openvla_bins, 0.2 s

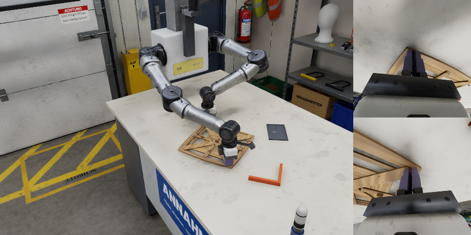R 238 206 1339, 6 86 51, 10 50 -86, 5. L 176 26 1654, 7 86 51, 97 6 -22, 5. Base. Camera 896, -6 -86 -51

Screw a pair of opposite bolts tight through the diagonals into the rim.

128 128 128 131 176 156 16 128 128 128 128 128 128 38 128 128 128
